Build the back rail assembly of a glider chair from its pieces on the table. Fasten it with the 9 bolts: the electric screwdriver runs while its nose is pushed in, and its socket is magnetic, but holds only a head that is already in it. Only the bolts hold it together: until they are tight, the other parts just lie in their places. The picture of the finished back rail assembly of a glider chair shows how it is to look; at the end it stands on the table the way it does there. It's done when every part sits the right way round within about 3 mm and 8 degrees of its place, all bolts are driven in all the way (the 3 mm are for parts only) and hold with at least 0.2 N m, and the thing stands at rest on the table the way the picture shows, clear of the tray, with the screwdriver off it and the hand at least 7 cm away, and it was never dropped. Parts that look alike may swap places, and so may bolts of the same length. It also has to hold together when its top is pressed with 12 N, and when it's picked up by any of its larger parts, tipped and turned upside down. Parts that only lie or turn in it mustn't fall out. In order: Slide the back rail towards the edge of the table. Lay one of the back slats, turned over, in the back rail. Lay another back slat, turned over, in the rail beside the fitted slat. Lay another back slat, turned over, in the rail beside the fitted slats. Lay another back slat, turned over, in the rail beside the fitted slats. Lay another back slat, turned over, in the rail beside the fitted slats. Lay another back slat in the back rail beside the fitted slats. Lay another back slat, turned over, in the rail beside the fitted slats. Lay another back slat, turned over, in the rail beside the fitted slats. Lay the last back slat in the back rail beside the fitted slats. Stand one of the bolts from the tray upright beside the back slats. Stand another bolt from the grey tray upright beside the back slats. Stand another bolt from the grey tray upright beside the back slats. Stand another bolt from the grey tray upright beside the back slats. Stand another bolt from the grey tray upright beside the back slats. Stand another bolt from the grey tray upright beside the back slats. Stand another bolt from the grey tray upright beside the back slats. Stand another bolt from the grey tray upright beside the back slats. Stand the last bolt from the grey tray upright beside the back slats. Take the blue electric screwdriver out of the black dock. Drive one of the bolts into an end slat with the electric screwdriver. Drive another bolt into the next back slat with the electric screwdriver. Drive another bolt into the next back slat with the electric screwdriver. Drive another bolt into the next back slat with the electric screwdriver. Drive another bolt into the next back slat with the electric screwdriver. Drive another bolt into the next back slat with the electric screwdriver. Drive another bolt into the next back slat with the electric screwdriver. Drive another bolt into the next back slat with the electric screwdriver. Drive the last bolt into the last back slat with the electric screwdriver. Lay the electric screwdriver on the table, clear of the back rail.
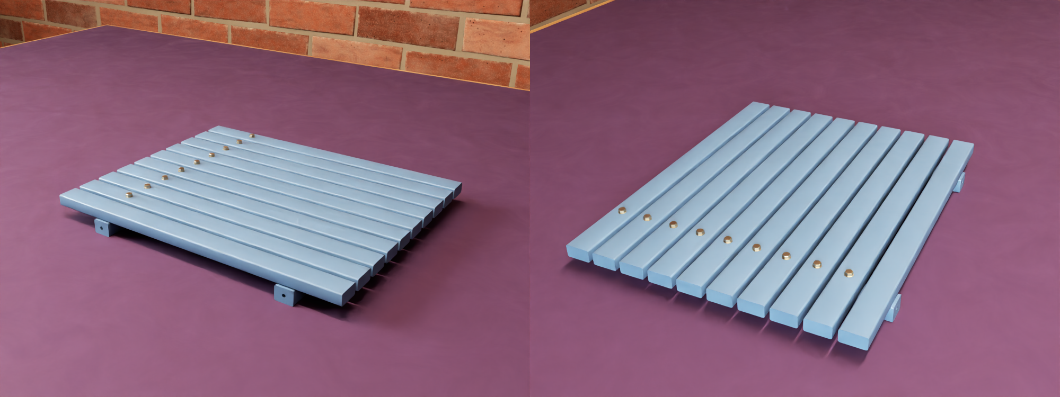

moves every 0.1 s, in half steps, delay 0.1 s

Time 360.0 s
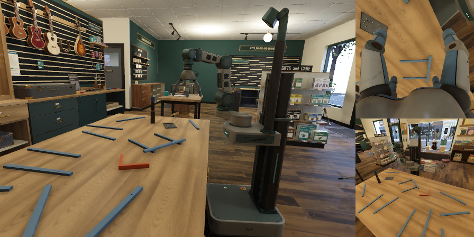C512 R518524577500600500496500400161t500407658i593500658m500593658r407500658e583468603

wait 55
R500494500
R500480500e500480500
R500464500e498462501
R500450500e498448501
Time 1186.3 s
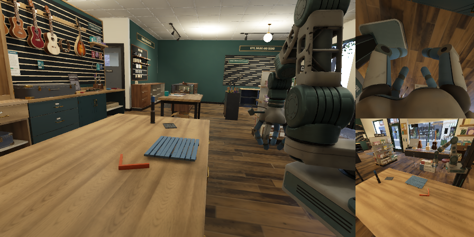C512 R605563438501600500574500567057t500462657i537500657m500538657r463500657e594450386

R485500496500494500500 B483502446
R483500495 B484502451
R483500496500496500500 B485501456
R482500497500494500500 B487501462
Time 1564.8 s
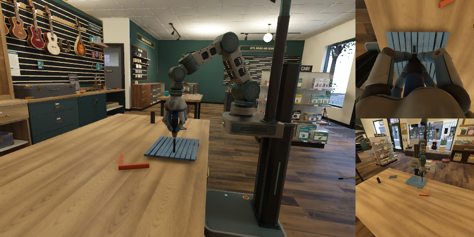C512 R499559477499600500443500582025t500477655i521500656m500521655r478500656e557456495

Rm504475485
Rm504475485
Rm504475485
Rm504475485
Rm504475485
Rm504475485
Rm504475485
Rm504475485
Rm504475485
Rm504475485
Rm504475485
Rm504475485
Rm504475485
Rm504475485
Rm504475485
Rm504475485
Rm504475485
Rm504475485
Rm504475485
Rm504475485
Rm504475485
Rm504475485
Rm504475485
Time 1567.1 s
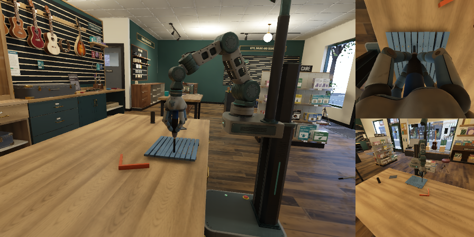C512 R499559477499600500443500583025t500477655i521500656m500521655r478500656e557456495

Rm504475485
Rm504475485
Rm504475485
Rm504475485
Rm504475485
Rm504475485
Rm504475485
Rm504475485
Rm504475485
Ri472499482m504475485
Ri472499482m504475485
Rm504475485
Rm504475485
Rm504475485
Rm504475485
Ri472499482m504475485
Ri472499482m504475485
Ri472499482m504475485
Ri472499482m504475485
Ri472499482m504475485
Ri472499482m504475485
Ri472499482m504475485
R498504501i472499482m504475485
R498498501i472499482m504475485
R498488501i472499482m504475485
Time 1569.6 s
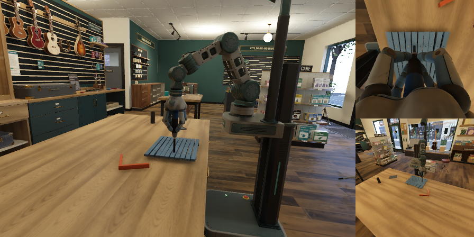C512 R499559477500600500443500582025t500477655i522500656m500521655r478500656e558455495

R500482504i472499482m504475485
R504474514t501514494m504475485r527499484
R510472535m504475485r526499484
R512480560m504475485r526499484
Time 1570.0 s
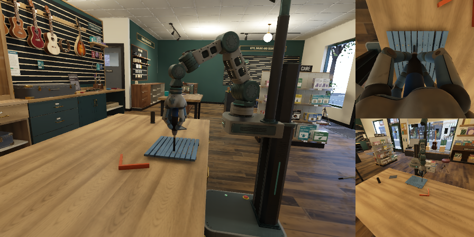C512 R499555478499600500443500582025t500477656i522500656m500521655r478500656e561453497

R512490580i471499482m504475485r526499484
R515494587m504475485r526499484
R519494590m504475485r526499484
R520494594m504475485r526499484
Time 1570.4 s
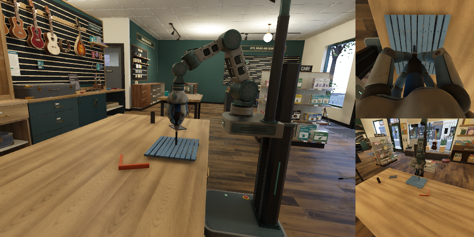C512 R502553495499600500443500582025t500477656i522500656m500521655r478500656e565450504

R519496592m504475485r526499484
R518498588m504475485r526499484e512498523
R514502574m504475485r526499484
R510508550m504475485
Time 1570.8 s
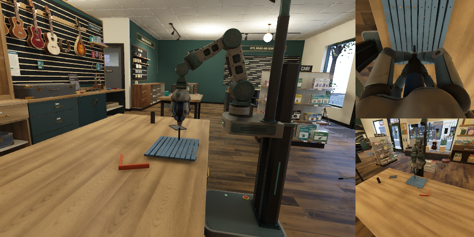C512 R506553515499600500444500583025t500477656i522500656m500521655r478500656e567449509

R505512528m504475485
R503512512m504475485
R502506504m504475485
Rm504475485
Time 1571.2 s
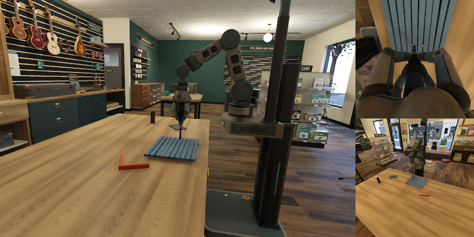C512 R508555520500600500443500582025t500477656i522500656m500521655r478500656e566449510

Rm504475485
Rm504475485
Rm504475485
Rm504475485
Rm504475485
Rm504475485
Rm504475485
R500498500m504475485
Rt501514493m504475485
Rt501514493m504475485
Rm504475485
Rm504475485r526499485
Rm504475485r526499485
Rm504475485r526499485
Rm504475485
Rm504475485
Rm504475485
Rm504475485
Rm504475485
Rm504475485
Rm504475485
R506502498m504475485
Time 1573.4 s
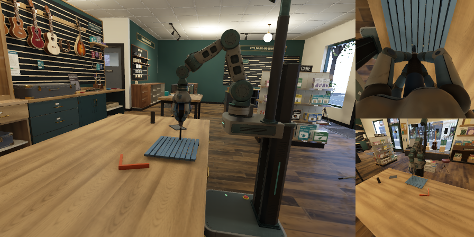C512 R508555520500600500443500583025t500477656i522500656m500521655r478500656e566449510

R509504496m504475485
R513506495m504475485
R511508495m504475485
R506508498m504475485
